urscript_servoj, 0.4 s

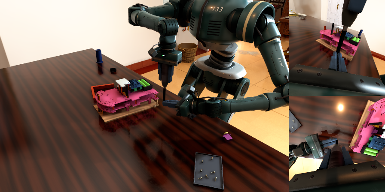R joints 91 1 -88 80 -89 92 59, 437 78 217, 0 0 -100, 34 -94 0, 31. L joints 12 44 -36 102 -63 36 -80, 436 88 98, 33 -92 -22, -94 -34 0, 2. Torso joints 390. Base. Camera 1031 685 634, -53 -67 -51, -78 62 0
servoj([1.5965, 0.0141, -1.5400, 1.3956, -1.5561, 1.6038, 1.0304]) # right
rq_move(182) # right
servoj([0.2106, 0.7715, -0.6366, 1.7866, -1.0983, 0.6276, -1.4030]) # left
rq_move(251) # left
set_torso([0.390])
set_base([0.000, 0.000, 0.0000])

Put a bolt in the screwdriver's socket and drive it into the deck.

servoj([1.5750, 0.0162, -1.5561, 1.3996, -1.5736, 1.5815, 1.0334]) # right
rq_move(254) # right
servoj([0.1910, 0.7458, -0.6181, 1.7600, -1.0910, 0.6452, -1.4399]) # left
rq_move(254) # left
set_torso([0.400])
